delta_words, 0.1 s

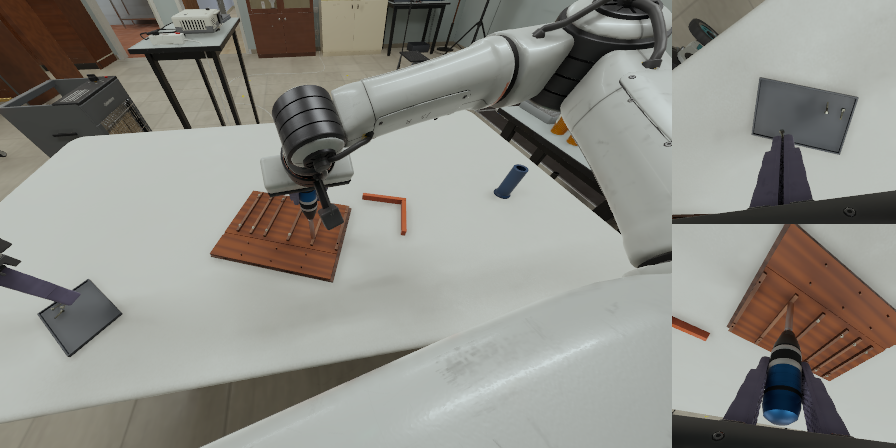R -62 329 353, -13 84 52, -97 0 -25, 37. L -519 419 169, 14 99 4, -97 13 22, 2. Base. Head -20 50. Camera 491, 0 77 64, 100 0 0

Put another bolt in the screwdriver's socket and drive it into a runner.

R down 5 tipaway 0 close 10 L right 23 up 2 away 8 ccw 7 tipright 5 close 2 B500500500
